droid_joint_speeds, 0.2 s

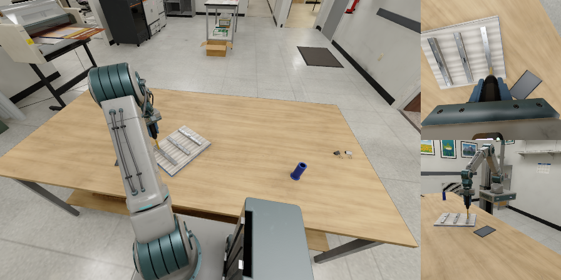R joints 58 41 -4 88 3 52 -26, 339 -498 170, -2 2 -100, 60 80 0, 29. Torso joints 534. Base. Head -80 47. Camera -62 71 785, 12 -67 -73, -98 -17 0

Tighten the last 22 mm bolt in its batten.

[-0.01, 0.00, -0.01, 0.00, 0.01, 0.00, 0.04, 0.82, 0.000, 0.000, 0.000, 0.00, 0.00, 0.00]
